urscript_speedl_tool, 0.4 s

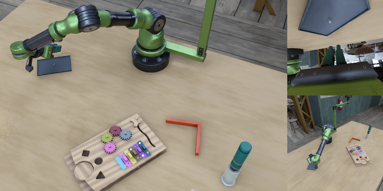R -378 918 1010, 36 60 72, -89 0 45, 12. Camera 993, 0 78 63, 100 0 0

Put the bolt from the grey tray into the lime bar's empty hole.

speedl(in_tool([0.068, 0.003, -0.009, 0.00, 0.00, 0.00]), a=5)
rq_move(194)
